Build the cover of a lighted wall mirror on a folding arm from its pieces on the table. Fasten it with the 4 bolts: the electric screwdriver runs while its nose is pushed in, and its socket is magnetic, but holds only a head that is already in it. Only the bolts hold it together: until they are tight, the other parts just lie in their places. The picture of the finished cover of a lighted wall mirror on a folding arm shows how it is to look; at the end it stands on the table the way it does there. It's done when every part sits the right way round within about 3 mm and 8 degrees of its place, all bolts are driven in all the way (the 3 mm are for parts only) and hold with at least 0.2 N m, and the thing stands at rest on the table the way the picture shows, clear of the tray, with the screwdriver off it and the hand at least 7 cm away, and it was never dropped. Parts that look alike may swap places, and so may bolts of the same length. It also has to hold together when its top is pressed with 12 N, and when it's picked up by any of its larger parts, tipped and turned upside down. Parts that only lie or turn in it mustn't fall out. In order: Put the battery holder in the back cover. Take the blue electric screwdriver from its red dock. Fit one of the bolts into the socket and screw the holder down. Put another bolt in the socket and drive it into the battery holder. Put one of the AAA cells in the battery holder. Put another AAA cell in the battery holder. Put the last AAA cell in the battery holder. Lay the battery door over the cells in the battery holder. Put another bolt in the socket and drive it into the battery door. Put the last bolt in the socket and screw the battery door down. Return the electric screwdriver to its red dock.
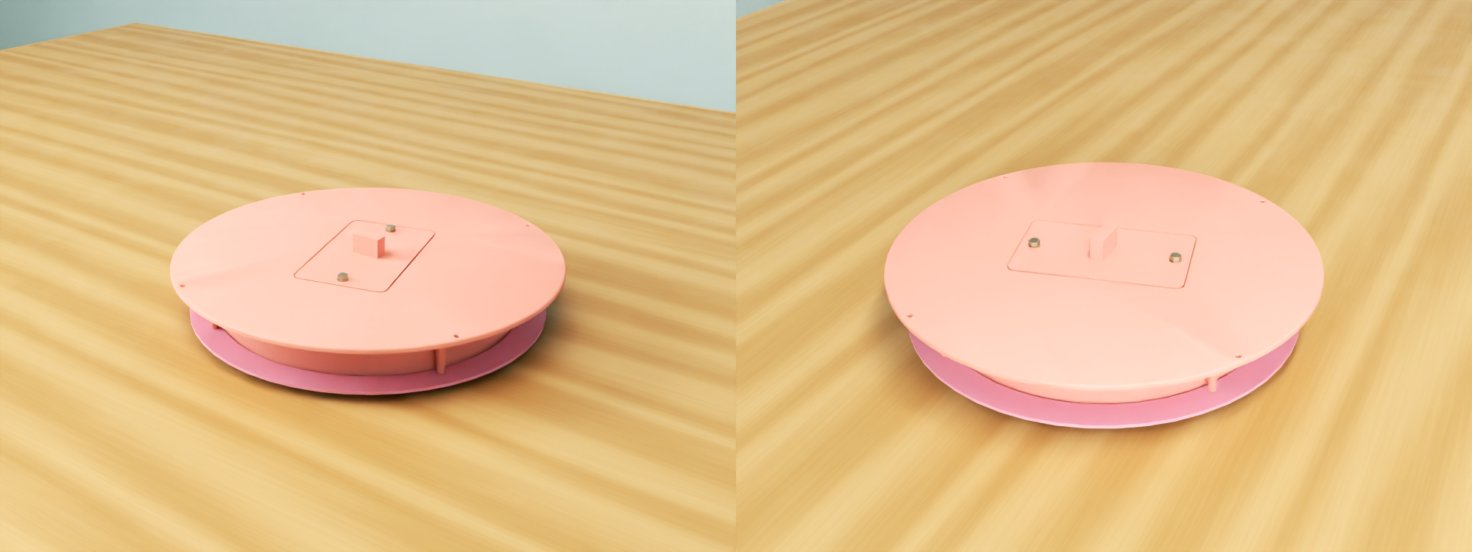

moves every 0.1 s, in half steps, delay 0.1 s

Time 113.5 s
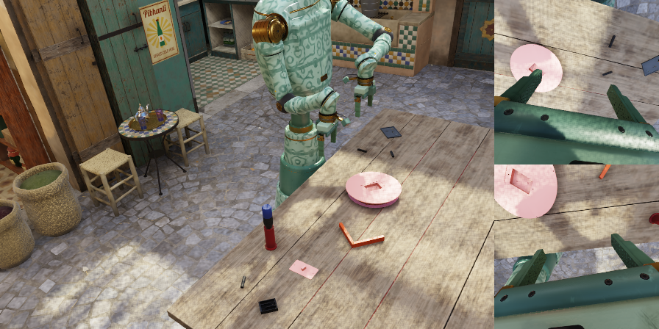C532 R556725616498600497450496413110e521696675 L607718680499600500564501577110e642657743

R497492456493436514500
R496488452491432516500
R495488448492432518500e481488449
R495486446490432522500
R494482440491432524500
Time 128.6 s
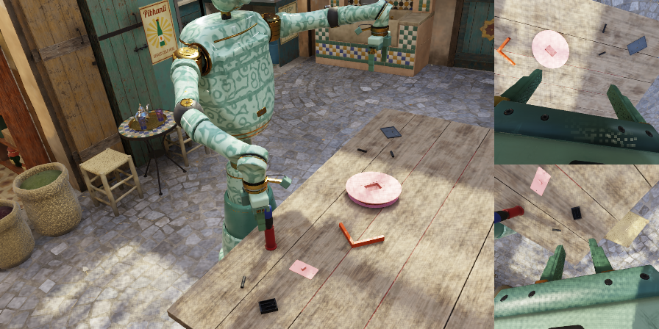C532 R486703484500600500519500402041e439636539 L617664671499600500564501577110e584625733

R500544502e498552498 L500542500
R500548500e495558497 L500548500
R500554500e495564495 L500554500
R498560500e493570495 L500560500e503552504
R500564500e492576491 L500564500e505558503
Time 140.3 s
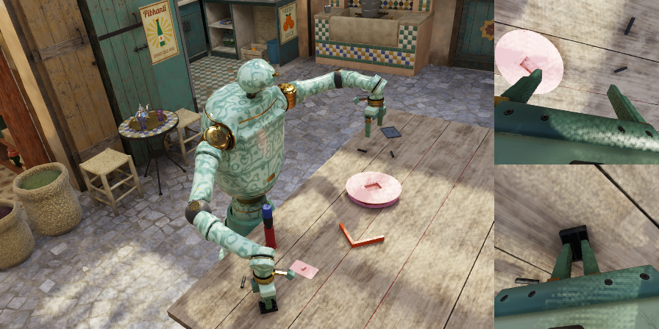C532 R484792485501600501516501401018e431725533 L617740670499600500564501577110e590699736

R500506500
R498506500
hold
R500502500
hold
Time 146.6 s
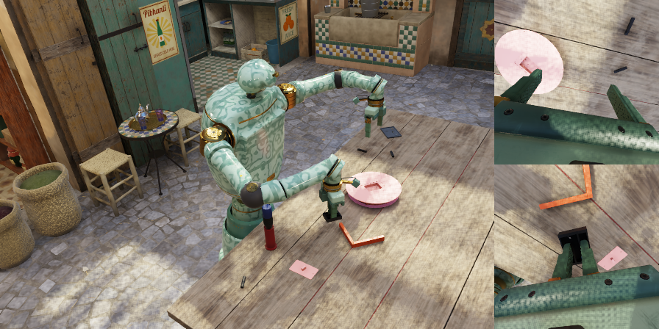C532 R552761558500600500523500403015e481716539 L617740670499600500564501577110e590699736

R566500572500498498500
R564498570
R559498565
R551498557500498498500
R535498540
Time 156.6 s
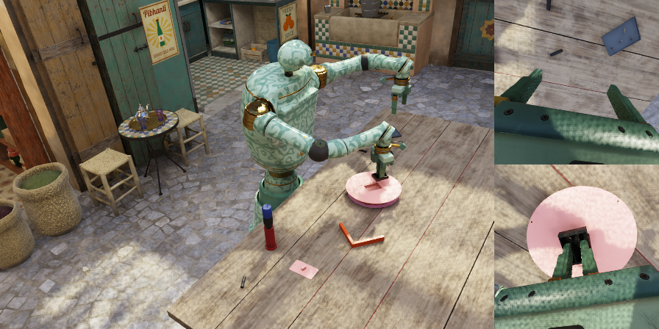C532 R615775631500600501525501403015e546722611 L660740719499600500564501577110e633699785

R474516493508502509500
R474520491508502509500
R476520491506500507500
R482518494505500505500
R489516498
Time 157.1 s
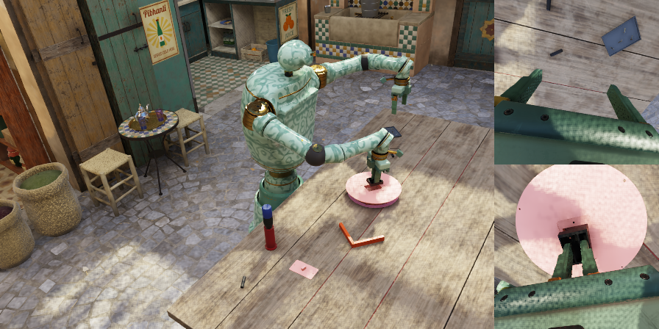C532 R609780629494600506524508403015e543725608 L660740719499600500564501577110e633699785

R494512499
R498508500
R498506500
R498504500
R498502500
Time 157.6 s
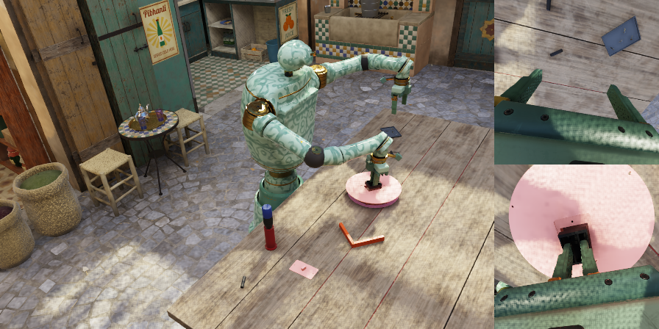C532 R608783628493599507524509403015e542726608 L660740719499600500564501577110e633699785

hold
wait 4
R500500500
R500502500
R500504500
R500506500
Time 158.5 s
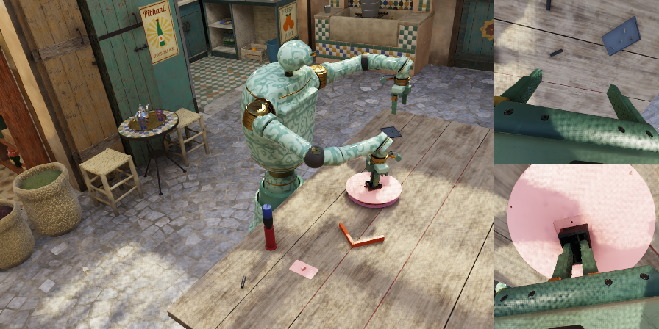C532 R608784628493600507524509403015e542727608 L660740719499600500564501577110e633699785

R500504500
R502502500
R504502497
R504502497498500498500
R500502500497500496500
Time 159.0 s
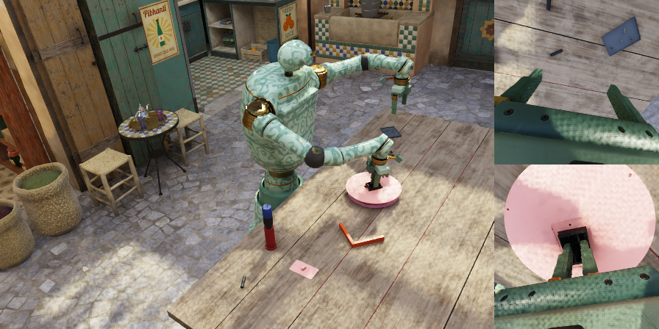C532 R609785628493600507524509403015e542727608 L660740719499600500564501577110e633699785

R498502500495500495500
R500504498494500493500
R500504498494500493500
R500504500495500495500
R500502500495500495500
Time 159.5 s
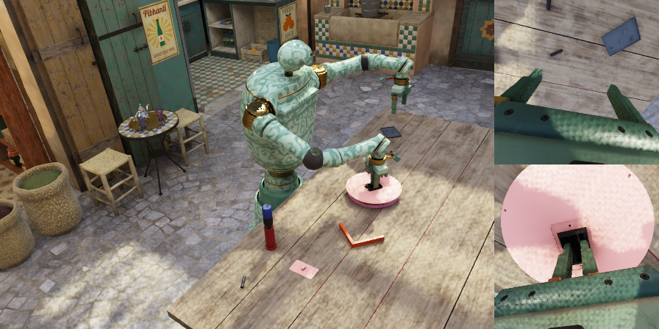C532 R609786628498600502524503403015e540729607 L660740719499600500564501577110e633699785

R498502500497500495500
R498502500
R498504502500500498500
R498506502
R498506502
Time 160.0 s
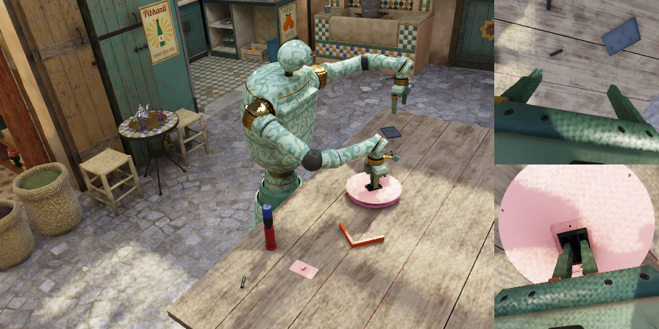C532 R609787628502600500524500403015e539730606 L660740719499600500564501577110e633699785

R498506500
R498506500
R500504500
R500504500
R498504500
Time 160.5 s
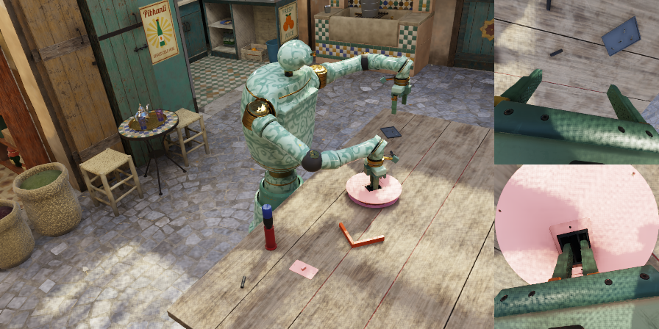C532 R609789628502600500524500403015e539731607 L660740719499600500564501577110e633699785

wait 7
R498504500500500500515
hold
hold
R498504498498500500495
R498502500
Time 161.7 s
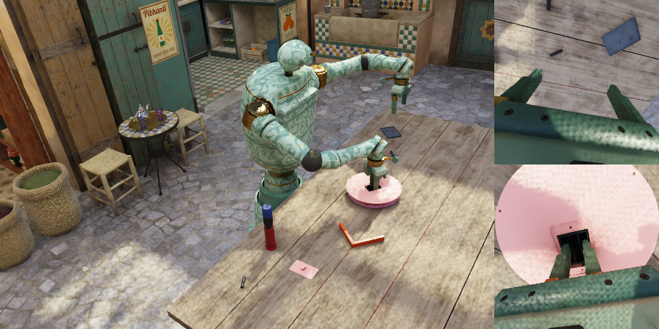C532 R609789628502600500524500403021e539731607 L660740719499600500564501577110e633699785

R498496500500500500500
R500488502
R505480503
R509474504
R517466505
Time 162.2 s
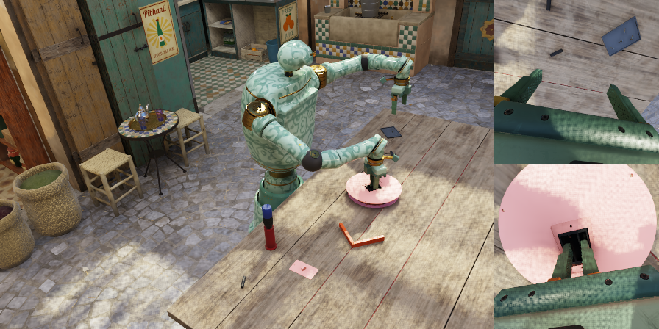C532 R609787628502600500524500403016e539730607 L660740719499600500564501577110e633699785

R522462506500500500504
R517470505
R511482504
R506492501500500500497
hold
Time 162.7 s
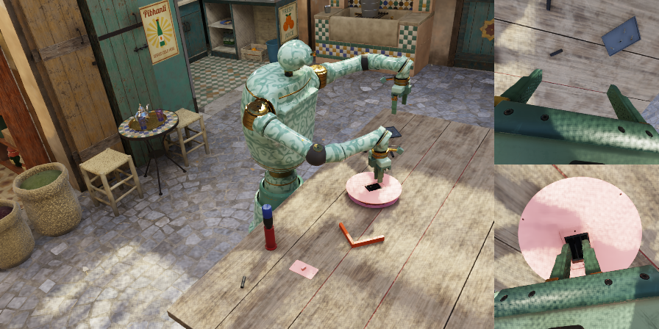C532 R613779630502600500524500403020e544725609 L660740719499600500564501577110e633699785

hold
R498498500
hold
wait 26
R500494500
R498484498
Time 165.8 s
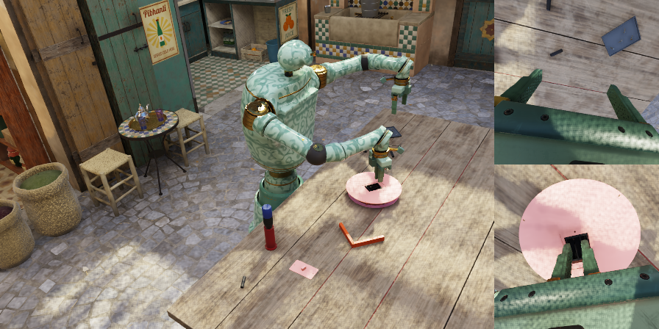C532 R614779629501600500524500403017e544724609 L660740719499600500564501577110e633699785

R496466499500502500500
R491448496500506500540
R486432491500508500540
R481422488500510500539
R477416487500514500500
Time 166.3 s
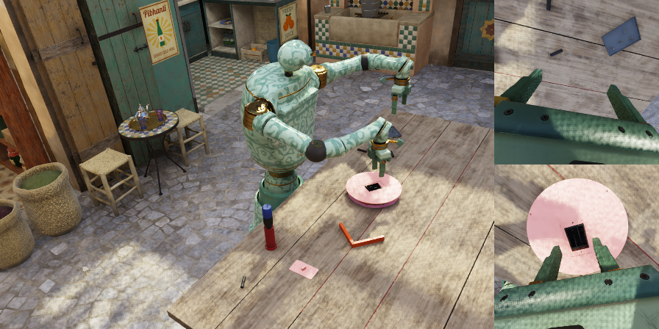C532 R611766628502600500520499402061e543718605 L660740719499600500564501577110e633699785

R473414487500514502500
R468414486500516502500
R459420482500516502500
R447434472500516502500
R435452465500516502500e446466456
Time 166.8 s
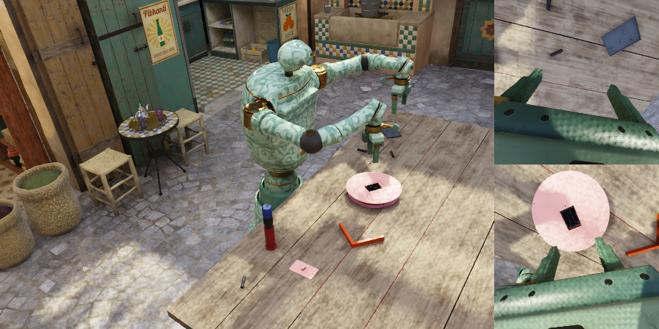C532 R603744623502600499506499400060e538702596 L660740719499600500564501577110e633699785

R423470453500516502500
R415484446500516502500
R411492445500516502500
R409496448500516502500
R408498450500516502500e405502467
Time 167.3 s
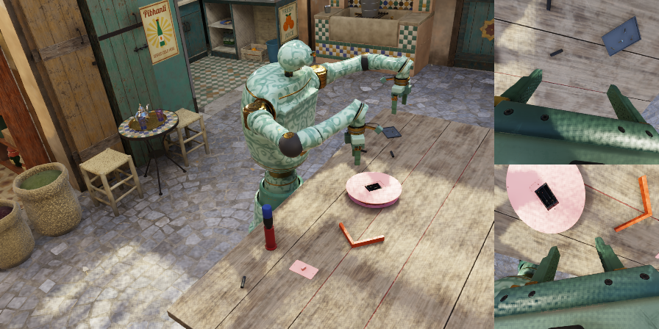C532 R581738610502600499491499400060e518696584 L660740719499600500564501577110e633699785

R408500452500516502500
R412502453500516502500
R419502454500514502500
R417500454500514502500
R414498453500516502500
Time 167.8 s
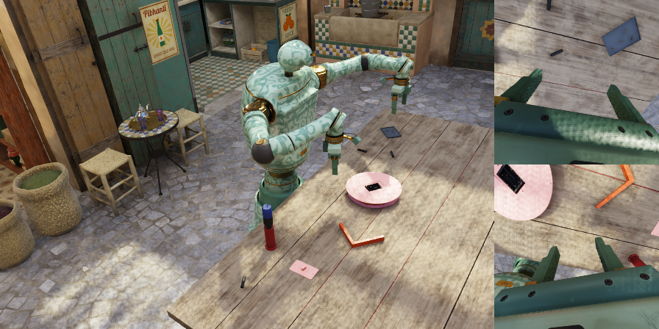C532 R558738597502600499477499403060e492697577 L660740719499600500564501577110e633699785

R414498451500516502500
R414496451500516502500
R416494450500516502500
R416494450500516502500
R414496451500516502500
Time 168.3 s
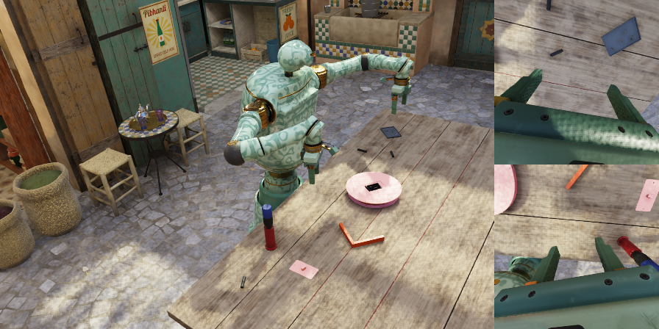C532 R536737584501600499463500407060e467696579 L660740719499600500564501577110e633699785

R412496453500516502500
R410494453500516502500
R410494451500516500500
R409494454498516500500
R411494457498516502500
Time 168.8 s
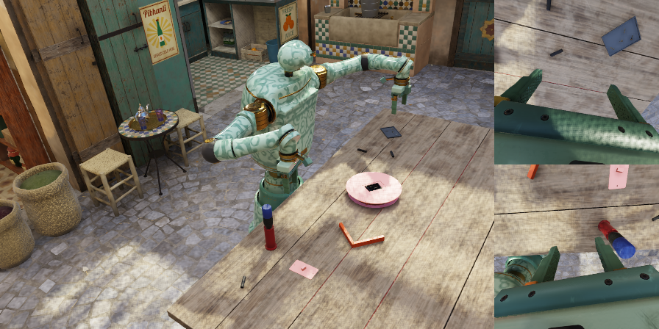C532 R512736571501600499449500414060e445697588 L660740719499600500564501577110e633699785

R415496457500516502500
R421500455500514502500
R430502460500512502500
R444504469498510500500
R463508479498508500500
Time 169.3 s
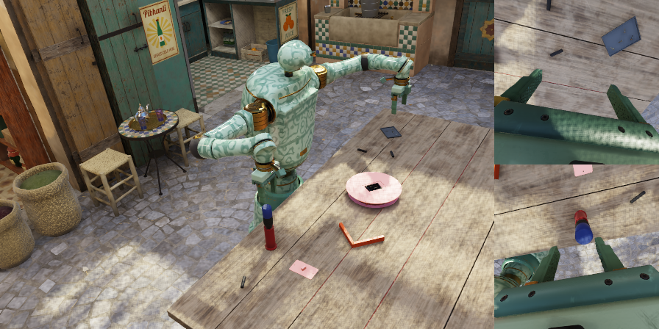C532 R491736559501600500439500421060e433697598 L660739719499600500564501577110e633699785

R477510488
R489508494
R498506498
hold
hold
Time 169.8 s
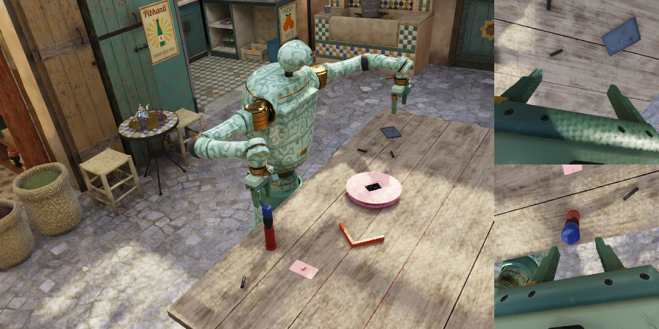C532 R487738557500600499436499423060e430697600 L660740719499600500564501577110e633699785

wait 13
R500500500
R500506500
R504516501
R509526502502500500500
R513538503
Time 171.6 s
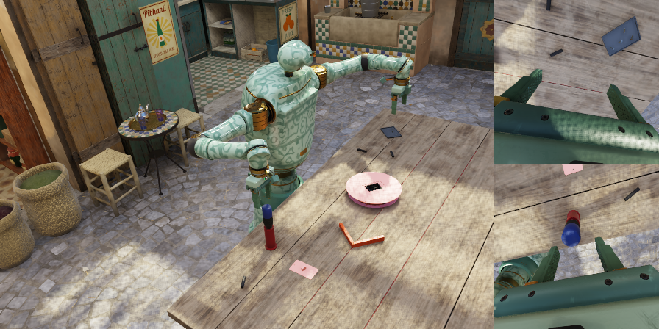C532 R487740557500600499437499423060e430697600 L660740719499600500564501577110e633699785

R511552504
R505560505
R501562506
R498556502
R498542500
